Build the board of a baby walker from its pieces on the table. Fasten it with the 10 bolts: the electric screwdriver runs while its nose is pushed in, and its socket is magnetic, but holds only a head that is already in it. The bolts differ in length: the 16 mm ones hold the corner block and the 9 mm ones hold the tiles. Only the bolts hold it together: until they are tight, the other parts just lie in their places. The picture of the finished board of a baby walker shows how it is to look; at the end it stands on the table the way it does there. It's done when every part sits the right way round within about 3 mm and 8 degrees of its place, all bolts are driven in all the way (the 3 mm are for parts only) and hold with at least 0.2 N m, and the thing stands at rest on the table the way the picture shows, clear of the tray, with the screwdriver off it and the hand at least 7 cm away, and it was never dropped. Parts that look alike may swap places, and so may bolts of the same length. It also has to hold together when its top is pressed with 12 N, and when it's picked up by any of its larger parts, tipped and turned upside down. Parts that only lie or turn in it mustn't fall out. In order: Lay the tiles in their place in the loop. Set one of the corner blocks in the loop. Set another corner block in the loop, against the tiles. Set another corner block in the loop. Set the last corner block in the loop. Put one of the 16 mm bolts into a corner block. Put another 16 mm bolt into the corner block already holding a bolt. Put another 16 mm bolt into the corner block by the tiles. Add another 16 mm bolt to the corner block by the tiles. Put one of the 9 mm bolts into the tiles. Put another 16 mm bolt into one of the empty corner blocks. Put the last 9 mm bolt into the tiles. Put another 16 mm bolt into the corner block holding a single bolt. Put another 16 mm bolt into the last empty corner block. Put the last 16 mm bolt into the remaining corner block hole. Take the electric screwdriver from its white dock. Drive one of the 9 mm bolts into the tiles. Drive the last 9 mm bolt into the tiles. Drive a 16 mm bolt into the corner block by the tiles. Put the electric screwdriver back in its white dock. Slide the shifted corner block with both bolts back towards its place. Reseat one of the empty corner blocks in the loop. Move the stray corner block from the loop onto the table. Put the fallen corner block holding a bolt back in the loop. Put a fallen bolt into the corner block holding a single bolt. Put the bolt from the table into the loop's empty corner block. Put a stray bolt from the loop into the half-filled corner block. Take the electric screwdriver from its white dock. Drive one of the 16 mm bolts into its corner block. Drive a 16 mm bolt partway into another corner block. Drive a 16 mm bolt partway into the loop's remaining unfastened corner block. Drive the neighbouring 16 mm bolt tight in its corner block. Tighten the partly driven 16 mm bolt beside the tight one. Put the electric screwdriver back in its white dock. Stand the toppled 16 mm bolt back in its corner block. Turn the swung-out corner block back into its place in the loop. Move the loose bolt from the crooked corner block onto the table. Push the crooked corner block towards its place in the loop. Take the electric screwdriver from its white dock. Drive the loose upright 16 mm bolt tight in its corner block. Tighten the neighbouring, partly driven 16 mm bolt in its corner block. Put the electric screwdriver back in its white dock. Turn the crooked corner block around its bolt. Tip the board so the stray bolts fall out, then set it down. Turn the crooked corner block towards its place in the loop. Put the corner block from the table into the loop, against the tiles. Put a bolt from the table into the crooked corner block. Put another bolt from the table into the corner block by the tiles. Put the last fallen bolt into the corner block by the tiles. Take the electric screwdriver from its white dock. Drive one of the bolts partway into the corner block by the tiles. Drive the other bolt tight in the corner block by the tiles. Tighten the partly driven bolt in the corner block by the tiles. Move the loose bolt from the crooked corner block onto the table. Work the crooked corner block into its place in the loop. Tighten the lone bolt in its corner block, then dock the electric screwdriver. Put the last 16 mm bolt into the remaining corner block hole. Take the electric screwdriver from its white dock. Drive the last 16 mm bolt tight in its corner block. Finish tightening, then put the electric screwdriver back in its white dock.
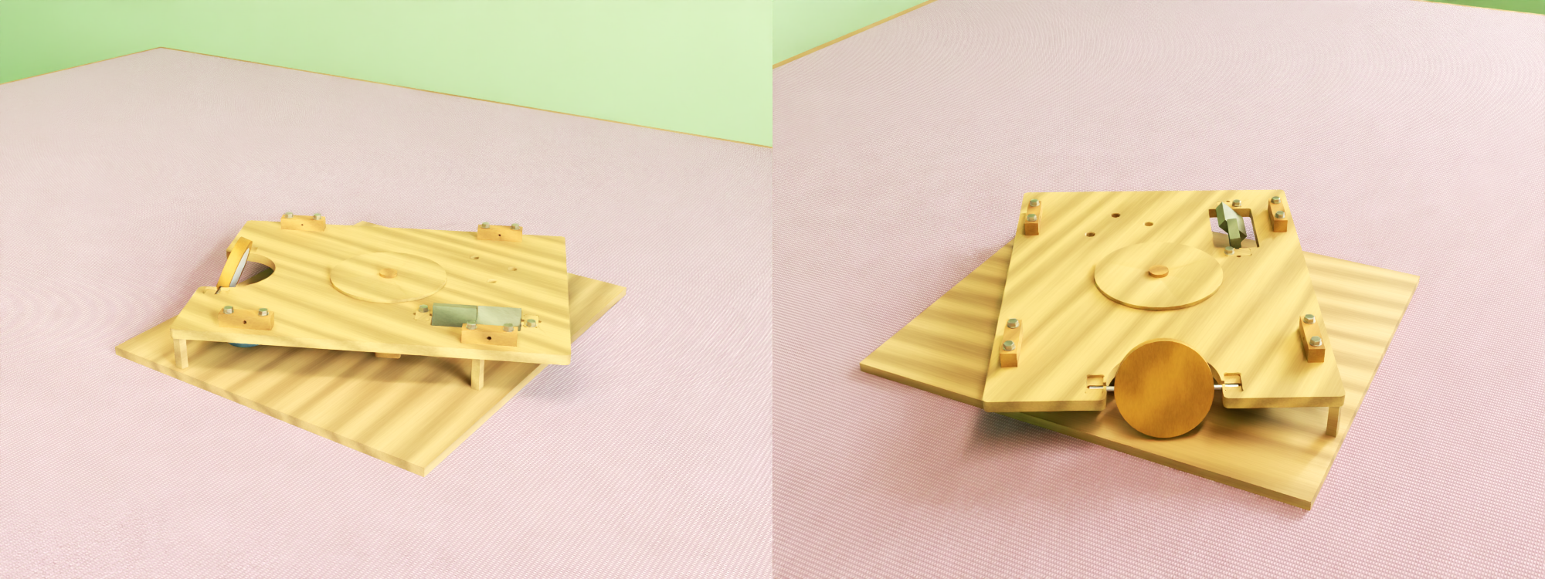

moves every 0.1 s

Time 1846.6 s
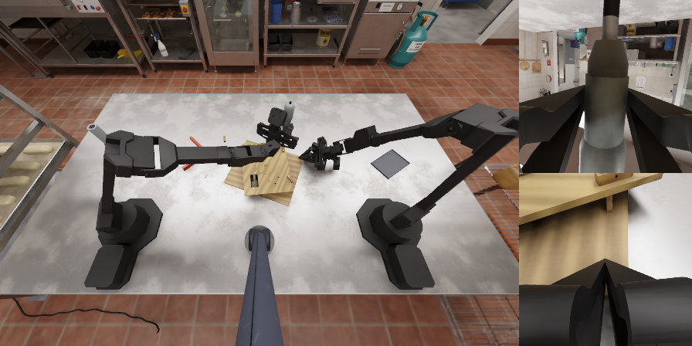C560 R544666357431570521525495597000 L527624370551520584414503551029 E500560

L499444500
L499440499
L500438499
L498437500
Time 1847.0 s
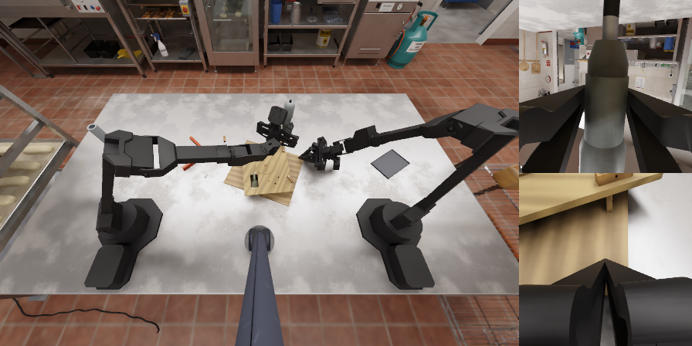C560 R544666357431570521525495597000 L527621371551520584414502552029 E500560

L496443502503500492500
R502504498499500499500 L490448510502498493500
R500497501501500500500 L481446521503494493500
R498490504502500501500 L469444534503490493500
